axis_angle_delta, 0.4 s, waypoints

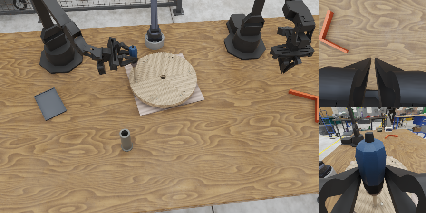R 265 -109 948, -7 93 -35, 100 8 1, 31. L 400 469 957, 10 0 -100, -1 -100 -1, 6. Camera 1031 -111 1744, -54 8 -84, 11 99 2

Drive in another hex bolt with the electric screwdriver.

right gripper: 2.1
left position: 0.0 0.0 0.0; rotation: -0.14 0.80 0.58 0.2; gripper: 0.6
